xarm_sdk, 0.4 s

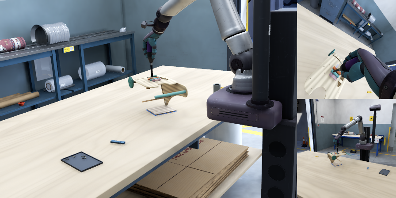R 626 -154 296, 1 -2 -100, 96 -29 2, 26, tips 16 25 124, 22 66 125, 4 66 125, -12 61 122, -28 62 109. Base. Camera -511 1321 622, 60 -75 -28, -79 -60 -6
arm.set_servo_cartesian([626.1, -153.9, 296.2, 179.0, 1.0, 73.0])
arm.set_gripper_position(227)
arm.move_thumb(15.6, 25.0, 124.1)
arm.move_index(22.0, 65.6, 125.3)
arm.move_middle(4.1, 65.7, 125.2)
arm.move_ring(-12.5, 60.8, 121.9)
arm.move_little(-27.5, 62.4, 109.3)
base.move(0.0, 0.0, 0.0)

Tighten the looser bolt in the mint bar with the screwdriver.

arm.set_servo_cartesian([626.0, -154.4, 286.8, 179.0, 0.9, 73.0])
arm.set_gripper_position(93)
arm.move_thumb(19.6, 60.0, 111.1)
arm.move_index(20.3, 44.8, 117.3)
arm.move_middle(4.3, 55.8, 121.0)
arm.move_ring(-12.5, 60.8, 122.0)
arm.move_little(-27.5, 62.3, 109.3)
